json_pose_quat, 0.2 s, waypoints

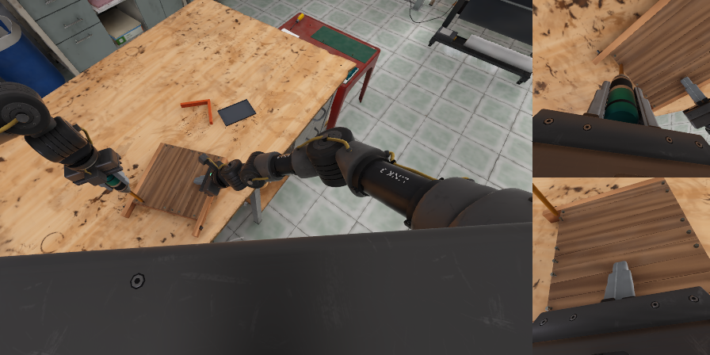R 475 219 47, 25 74 -63, 95 -32 0, 0. L 411 407 196, -1 0 -100, 34 -94 0, 35. Base. Camera 110 -4 794, 44 -3 -90, -6 -100 0
{"right": {"position": [0.475, 0.219, 0.047], "rotation": [0.254, -0.732, -0.527, -0.350], "gripper": 0.000}, "left": {"position": [0.411, 0.407, 0.196], "rotation": [0.000, 0.985, 0.175, -0.007], "gripper": 0.035}, "base": [0.000, 0.000, 0.000]}

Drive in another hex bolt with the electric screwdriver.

{"right": {"position": [0.475, 0.217, 0.039], "rotation": [0.249, -0.735, -0.529, -0.343]}, "left": {"position": [0.413, 0.407, 0.191], "gripper": 0.020}}
